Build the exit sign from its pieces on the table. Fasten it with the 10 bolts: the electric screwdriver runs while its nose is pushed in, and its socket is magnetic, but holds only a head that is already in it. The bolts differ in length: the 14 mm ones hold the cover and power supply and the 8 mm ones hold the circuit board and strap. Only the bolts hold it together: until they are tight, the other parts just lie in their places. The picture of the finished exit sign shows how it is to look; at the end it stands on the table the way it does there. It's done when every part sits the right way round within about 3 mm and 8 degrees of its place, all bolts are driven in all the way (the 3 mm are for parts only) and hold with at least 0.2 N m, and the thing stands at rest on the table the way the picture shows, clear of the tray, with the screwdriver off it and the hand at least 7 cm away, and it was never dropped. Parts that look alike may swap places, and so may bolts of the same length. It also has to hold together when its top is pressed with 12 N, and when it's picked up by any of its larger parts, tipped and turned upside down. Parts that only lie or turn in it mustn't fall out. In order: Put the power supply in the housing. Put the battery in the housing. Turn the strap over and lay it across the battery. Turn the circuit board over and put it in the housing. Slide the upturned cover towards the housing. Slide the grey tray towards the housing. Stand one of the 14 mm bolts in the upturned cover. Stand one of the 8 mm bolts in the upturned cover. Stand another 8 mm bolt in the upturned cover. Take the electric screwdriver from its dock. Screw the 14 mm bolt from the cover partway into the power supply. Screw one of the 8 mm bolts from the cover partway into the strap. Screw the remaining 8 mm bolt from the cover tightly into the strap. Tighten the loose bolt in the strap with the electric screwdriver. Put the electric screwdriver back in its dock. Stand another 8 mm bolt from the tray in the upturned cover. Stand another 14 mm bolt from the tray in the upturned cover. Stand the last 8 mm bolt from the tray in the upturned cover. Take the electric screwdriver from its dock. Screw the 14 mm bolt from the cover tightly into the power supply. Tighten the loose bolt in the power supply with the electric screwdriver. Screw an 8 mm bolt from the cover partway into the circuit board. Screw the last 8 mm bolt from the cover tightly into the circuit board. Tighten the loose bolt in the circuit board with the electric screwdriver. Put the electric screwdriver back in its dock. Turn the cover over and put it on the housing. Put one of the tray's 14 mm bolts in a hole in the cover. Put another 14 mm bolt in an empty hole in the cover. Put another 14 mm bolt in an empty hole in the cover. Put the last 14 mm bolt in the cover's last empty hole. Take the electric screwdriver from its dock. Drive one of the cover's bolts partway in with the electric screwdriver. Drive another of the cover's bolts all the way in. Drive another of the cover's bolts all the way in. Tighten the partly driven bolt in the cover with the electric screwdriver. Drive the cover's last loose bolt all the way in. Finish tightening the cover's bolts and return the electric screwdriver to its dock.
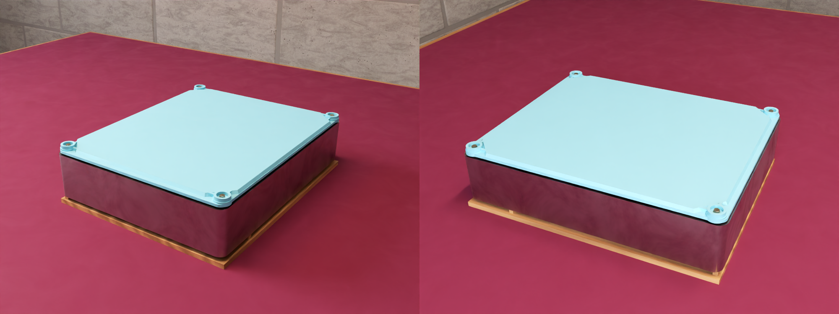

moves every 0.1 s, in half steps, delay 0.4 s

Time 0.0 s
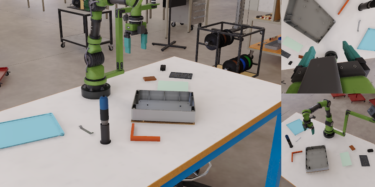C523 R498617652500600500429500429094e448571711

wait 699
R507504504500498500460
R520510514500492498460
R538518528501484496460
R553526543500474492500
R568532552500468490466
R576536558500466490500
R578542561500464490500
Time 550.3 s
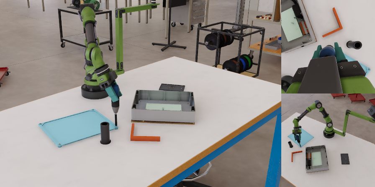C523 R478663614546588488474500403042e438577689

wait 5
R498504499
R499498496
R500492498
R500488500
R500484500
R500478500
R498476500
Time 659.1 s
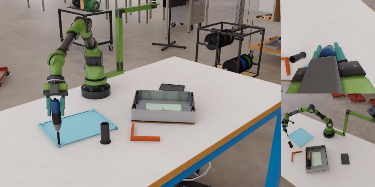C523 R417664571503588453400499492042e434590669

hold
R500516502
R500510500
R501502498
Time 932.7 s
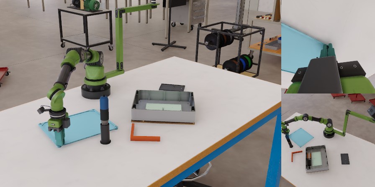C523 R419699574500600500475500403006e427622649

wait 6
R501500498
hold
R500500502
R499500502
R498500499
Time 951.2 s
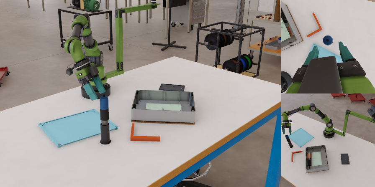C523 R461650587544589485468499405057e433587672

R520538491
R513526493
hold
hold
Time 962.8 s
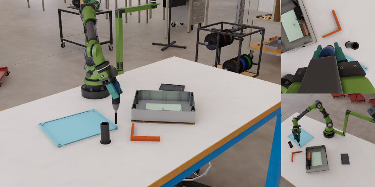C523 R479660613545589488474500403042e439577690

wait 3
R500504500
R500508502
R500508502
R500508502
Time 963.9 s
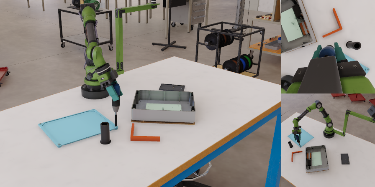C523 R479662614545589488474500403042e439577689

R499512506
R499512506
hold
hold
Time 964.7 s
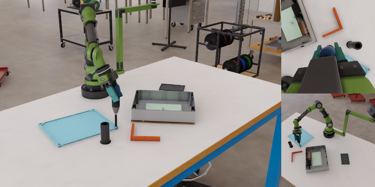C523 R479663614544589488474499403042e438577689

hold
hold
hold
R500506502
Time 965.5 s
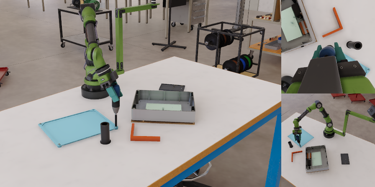C523 R479663614544589488474499403042e439577689

R500478498
R500478500
R500478500
R500480500
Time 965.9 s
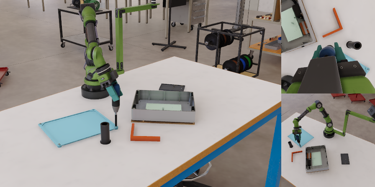C523 R479662614544589488474500403042e439577689

R500484498
R500490498
hold
hold
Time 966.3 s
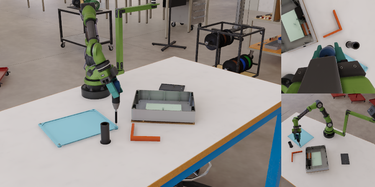C523 R479657614544589488474500403042e439576691

hold
hold
hold
hold
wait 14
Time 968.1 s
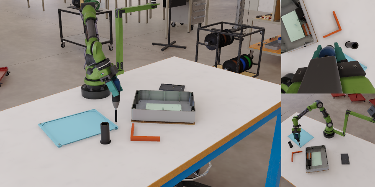C523 R479656614545589488474500403042e439576691

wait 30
R500494500
R498482500
R498466500
R498442500
R505424503498502500500
R529424508498510500500
R557438513500518498500
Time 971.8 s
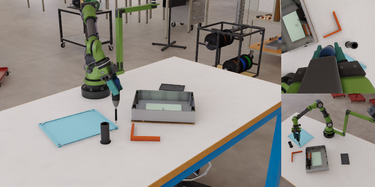C523 R479653614545589488474500403042e439576692

R576462519501524498500
R588482522500528500500
R594494523500530500500
R595494520500532498500
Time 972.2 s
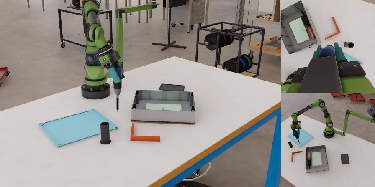C523 R485638616544589485467500405042e441573699

R593496521500532498500
R594498523501532498500
R593500521502532500500
R594498517500532500500
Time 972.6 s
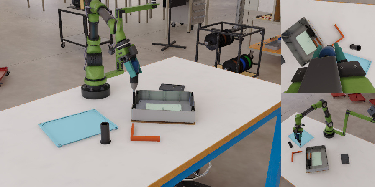C523 R505636620539589475447500415042e445573702

R594498517500532498500
R595496520501532498500
R595496527501532498500
R591496530500532498500
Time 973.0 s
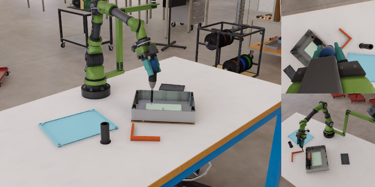C523 R526636624532589467429500430042e453575699

R578502525500526498500
R563512516500520498500
R536532506500512500500
R515548501
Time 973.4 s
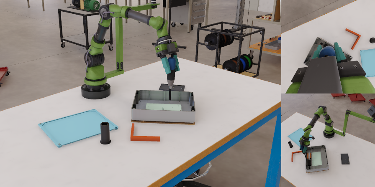C523 R546636630524588460414500449042e467580695

R501556496
R501554496
R500544500
R499532504
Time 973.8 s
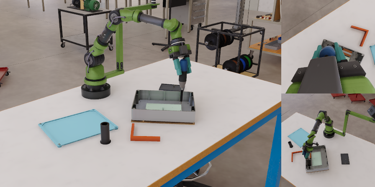C523 R555642632521588458410501457042e476585694

R501516504
hold
hold
R498496500
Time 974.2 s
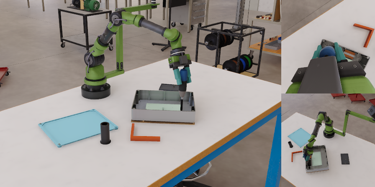C523 R555653631521588458410501457042e477586693

hold
hold
hold
hold
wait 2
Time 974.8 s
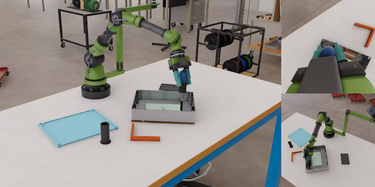C523 R555653632521588458410501457042e477586693

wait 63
R500500502
R499504504
R499508506
R499508504
R499508502
R499506502
R500504502
R500504500
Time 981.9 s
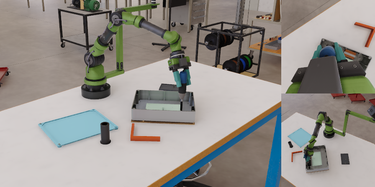C523 R555655632521588458410501457042e477586693

R500504500
R498504500
R498504500
R498502500
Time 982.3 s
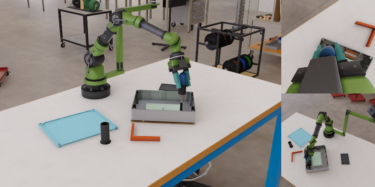C523 R555657633521588458410501457042e477586693

R500502500
R500502500
R500504500
R500504500
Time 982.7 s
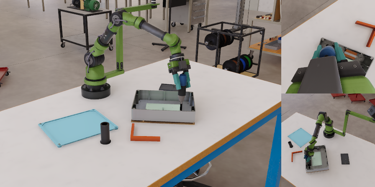C523 R555658633521588458410501457042e477586693

R500504502
R500504502
R500506502
R500498500
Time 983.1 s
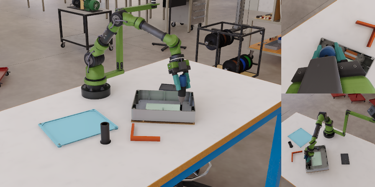C523 R555659633521588458410501457042e478587693

hold
hold
hold
hold
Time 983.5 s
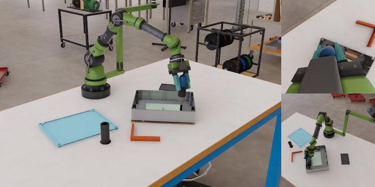C523 R555659633521588458410501457042e478587693

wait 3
R498500500
R498502500
R498504500
R498506500
R498508500
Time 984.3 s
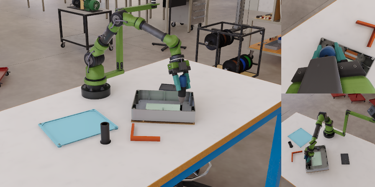C523 R555659633521588458410501457042e478587693

R500510500
R500512500
R498512500
hold
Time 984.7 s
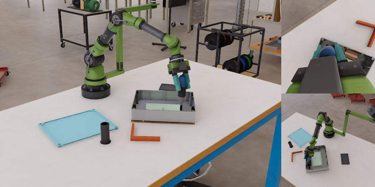C523 R555659633521588458410501457042e478586693

hold
hold
hold
hold
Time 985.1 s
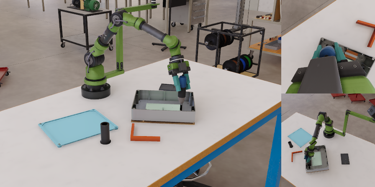C523 R555660633521588458410501457042e478586693

hold
hold
hold
hold
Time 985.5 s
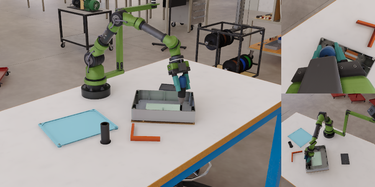C523 R555660633521588458410501457042e478586693

hold
hold
R499510502
hold
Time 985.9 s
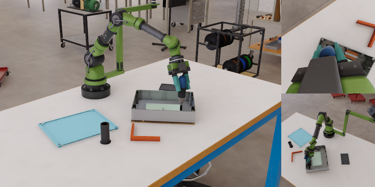C523 R555660633521588458410501457042e478586693

R499510502
hold
hold
hold
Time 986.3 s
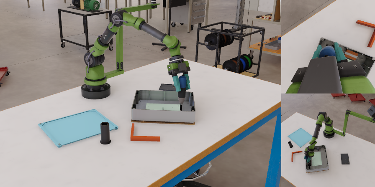C523 R555660633521588458410501457042e478586693

R498512500
hold
hold
R499510502
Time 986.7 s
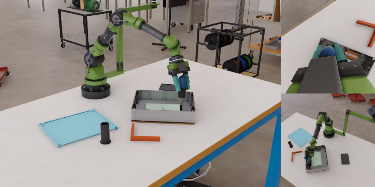C523 R555660633521588458410501457042e478586693

hold
hold
hold
R498512500
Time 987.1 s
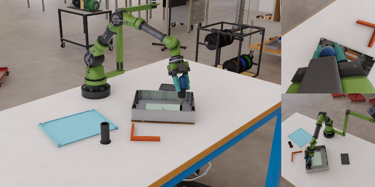C523 R555661633521588458410501457042e478586693

hold
hold
hold
R499512502
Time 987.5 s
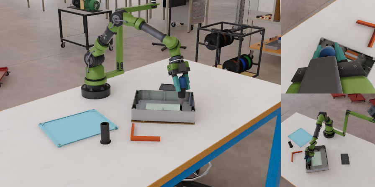C523 R555661633521588457410501457042e478586693

hold
hold
R498512500
R500512500
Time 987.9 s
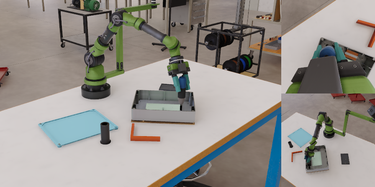C523 R555661633521588458410501457042e478586693

hold
R500512502
hold
hold
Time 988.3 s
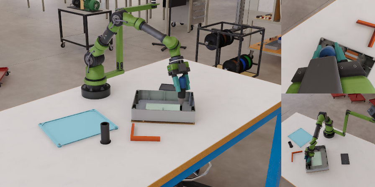C523 R555661633521588458410501457042e478587693

hold
R498510500
hold
hold
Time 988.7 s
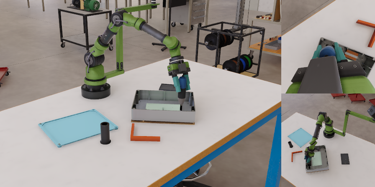C523 R555661633521588458410501457042e478587693

hold
hold
hold
hold
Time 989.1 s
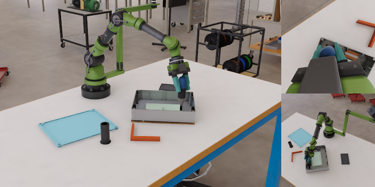C523 R555661633521588458410501457042e478587693

hold
hold
hold
hold
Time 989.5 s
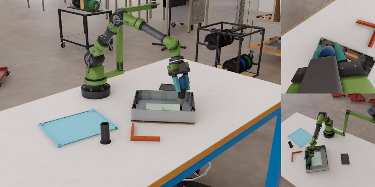C523 R555661633521588458410501457042e478587693

hold
hold
hold
hold
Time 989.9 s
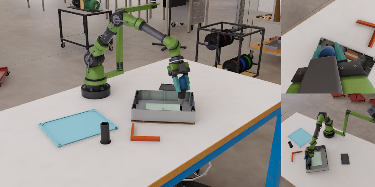C523 R555661633521588458410501457042e478587693

hold
hold
hold
hold
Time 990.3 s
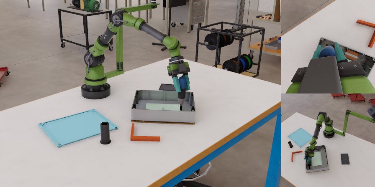C523 R555661633521588458410501457042e478587693

hold
hold
hold
hold
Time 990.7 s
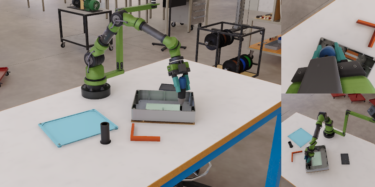C523 R555661633521588458410501457042e478587693

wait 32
R500508502
R502500501
R502492501
R502482501
R500468500
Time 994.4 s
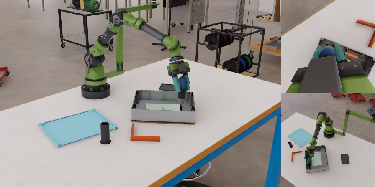C523 R555661633521588458410501457042e478587693

R498448500
R491438498
R475438500
R453444501
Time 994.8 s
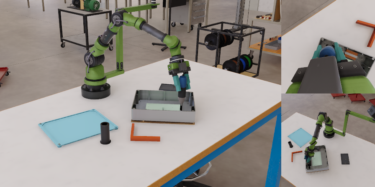C523 R555658633521588458410501457042e478586693

R429468505
R419492507
R437520505
R466538502
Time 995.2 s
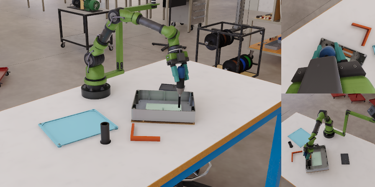C523 R549646633521588458410501457042e472582696

R487540499
R498530499
R502514500
hold
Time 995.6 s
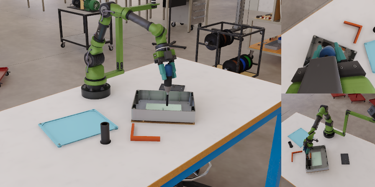C523 R537649634521588458410501457042e463577700

hold
hold
hold
hold
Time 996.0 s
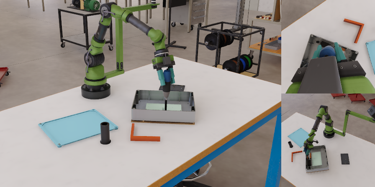C523 R537653634521588458410501457042e464577699

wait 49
R498500500
R499508502
R499516504
R501520504
R502516501
R500508502
hold
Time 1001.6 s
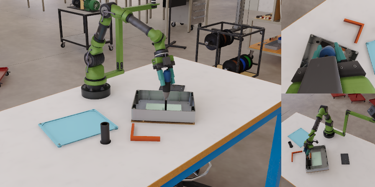C523 R536654634521588458410501457042e464578699

hold
hold
hold
hold
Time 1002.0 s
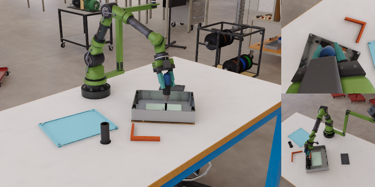C523 R537658634521588458410501457042e465578699

R500500500
R500504500
R500508500
R500510500
R498508500
R498508500
R496506501
